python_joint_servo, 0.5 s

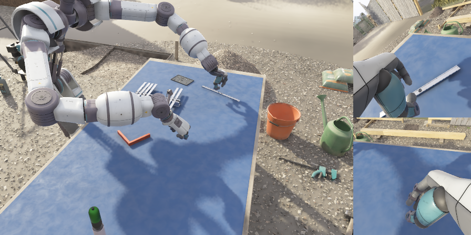R joints 83 51 -72 88 79 -58 51, 774 -226 116, -30 48 -83, 93 -7 -37, 12, tips 21 42 153, 34 74 155, 9 74 154. L joints 107 34 -116 67 57 -73 115, 886 381 56, 2 3 -100, -40 -92 -4, 11, tips 24 -36 133, 26 -81 135, 8 -54 93. Torso joints 488. Base. Camera 1076 -1225 968, -24 77 -59, 95 30 2
right.servo_j([1.445, 0.896, -1.250, 1.538, 1.376, -1.004, 0.883])
right.gripper.move(0.012)
right.move_thumb(0.021, 0.042, 0.153)
right.move_index(0.034, 0.074, 0.155)
right.move_middle(0.009, 0.074, 0.154)
left.servo_j([1.859, 0.596, -2.027, 1.173, 0.995, -1.278, 2.006])
left.gripper.move(0.011)
left.move_thumb(0.024, -0.036, 0.133)
left.move_index(0.026, -0.081, 0.135)
left.move_middle(0.008, -0.054, 0.093)
torso.move(0.488)
base.move(0.000, 0.000, 0.000)

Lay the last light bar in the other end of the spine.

right.gripper.move(0.013)
right.move_thumb(0.021, 0.041, 0.154)
right.move_middle(0.009, 0.074, 0.155)
left.servo_j([1.835, 0.585, -2.021, 1.133, 0.992, -1.260, 2.000])
left.move_thumb(0.024, -0.035, 0.134)
